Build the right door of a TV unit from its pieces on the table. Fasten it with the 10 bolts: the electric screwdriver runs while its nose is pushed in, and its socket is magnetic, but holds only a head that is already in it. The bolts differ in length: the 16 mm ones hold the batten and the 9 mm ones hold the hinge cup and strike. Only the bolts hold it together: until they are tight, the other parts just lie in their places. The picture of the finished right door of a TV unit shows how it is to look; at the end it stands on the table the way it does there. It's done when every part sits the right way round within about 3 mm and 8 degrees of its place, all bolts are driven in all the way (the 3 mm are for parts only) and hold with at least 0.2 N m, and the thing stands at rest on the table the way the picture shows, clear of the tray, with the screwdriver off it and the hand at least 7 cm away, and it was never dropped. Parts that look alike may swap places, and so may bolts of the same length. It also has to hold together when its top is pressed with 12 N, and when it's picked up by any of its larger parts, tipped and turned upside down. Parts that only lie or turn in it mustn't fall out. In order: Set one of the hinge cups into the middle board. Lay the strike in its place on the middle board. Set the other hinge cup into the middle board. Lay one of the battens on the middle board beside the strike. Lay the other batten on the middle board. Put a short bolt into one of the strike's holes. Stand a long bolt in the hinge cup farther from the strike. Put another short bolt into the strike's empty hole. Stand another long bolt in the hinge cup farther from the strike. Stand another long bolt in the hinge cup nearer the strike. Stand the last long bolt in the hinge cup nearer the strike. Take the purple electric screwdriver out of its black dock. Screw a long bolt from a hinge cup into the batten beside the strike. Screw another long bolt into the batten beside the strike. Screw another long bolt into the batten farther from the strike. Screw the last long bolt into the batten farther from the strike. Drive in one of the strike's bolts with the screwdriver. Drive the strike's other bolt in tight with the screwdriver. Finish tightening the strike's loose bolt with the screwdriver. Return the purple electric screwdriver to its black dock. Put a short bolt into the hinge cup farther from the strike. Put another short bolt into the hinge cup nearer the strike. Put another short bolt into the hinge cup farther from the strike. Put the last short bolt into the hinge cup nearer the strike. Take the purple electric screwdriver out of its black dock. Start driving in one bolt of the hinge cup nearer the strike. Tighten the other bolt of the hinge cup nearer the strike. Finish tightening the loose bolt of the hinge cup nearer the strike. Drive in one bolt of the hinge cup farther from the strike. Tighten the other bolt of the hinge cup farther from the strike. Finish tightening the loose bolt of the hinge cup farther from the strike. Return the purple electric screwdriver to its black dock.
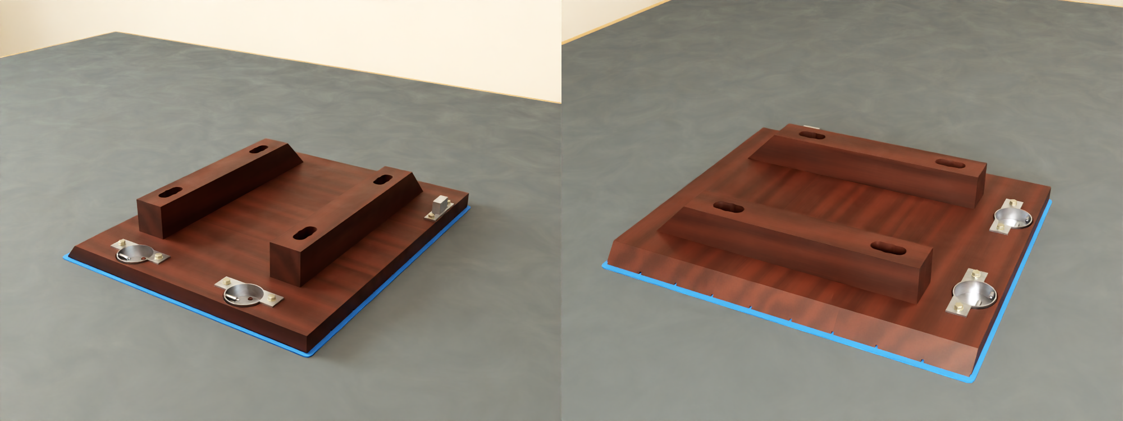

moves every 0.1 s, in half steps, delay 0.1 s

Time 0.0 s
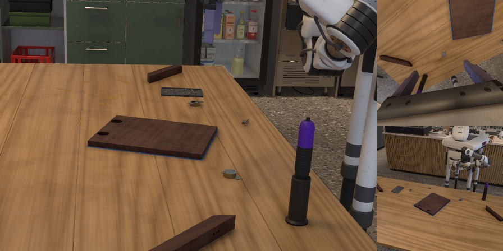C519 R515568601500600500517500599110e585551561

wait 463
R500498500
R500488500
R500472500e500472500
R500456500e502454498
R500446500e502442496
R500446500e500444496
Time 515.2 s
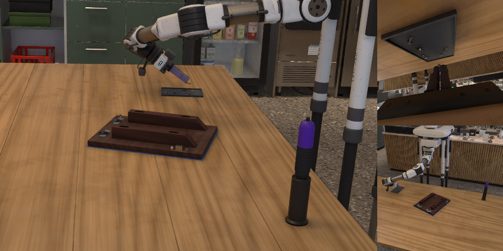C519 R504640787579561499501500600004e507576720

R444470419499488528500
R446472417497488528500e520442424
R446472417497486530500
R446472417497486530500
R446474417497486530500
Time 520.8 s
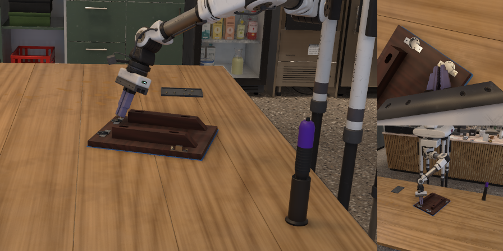C519 R456642682468592478443500582004e546546659

R498508500498500500500
R498508502
R500506502
R500504500
R500504500
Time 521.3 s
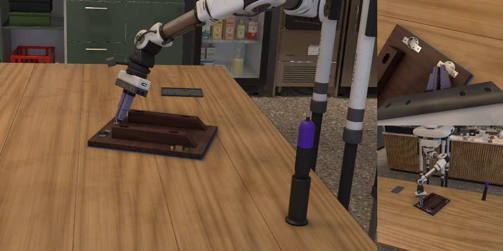C519 R456644682468592477443500582004e545546660

hold
hold
R498506500
hold
hold
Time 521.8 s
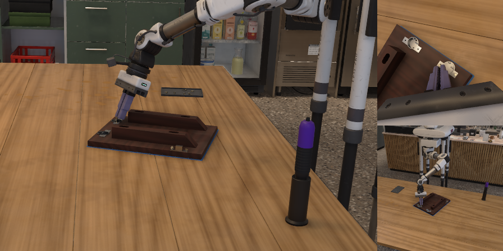C519 R455644682467592477443500582004e545547660

R500508502
R498508502
R500502500500500500500
hold
hold
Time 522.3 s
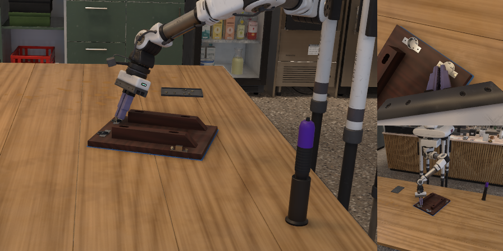C519 R455644682467592477443500582004e545547660

hold
hold
hold
hold
hold
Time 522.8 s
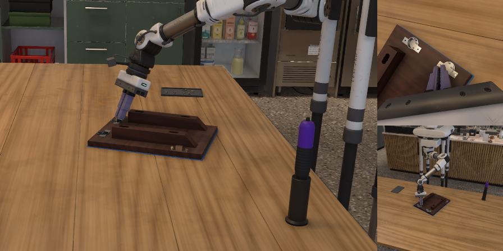C519 R455644682467592477443500582004e545547660

hold
hold
R500500500
R500498500
R500496500
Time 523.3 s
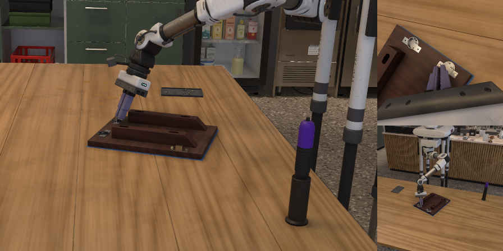C519 R455644682467592477443500582004e545547660

R500498500
hold
hold
hold
R500502502
R498502500
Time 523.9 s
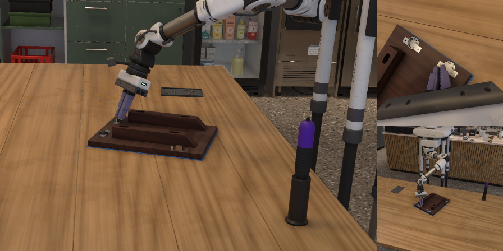C519 R455644682467592477443500582004e545546660

hold
R500502498
hold
hold
R502504500
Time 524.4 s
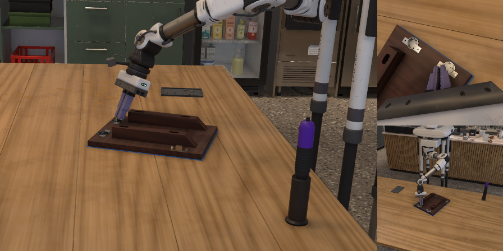C519 R455644682467592477443500582004e545547660

R502504502
hold
hold
R500506500
R500508500
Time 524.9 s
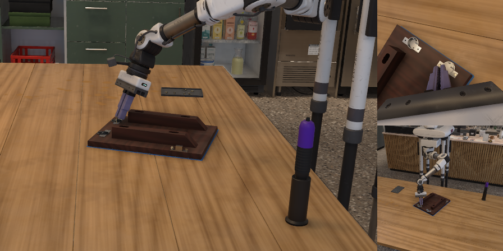C519 R455644682467591477443500582004e545547660

hold
R500502500500500500500
hold
hold
hold
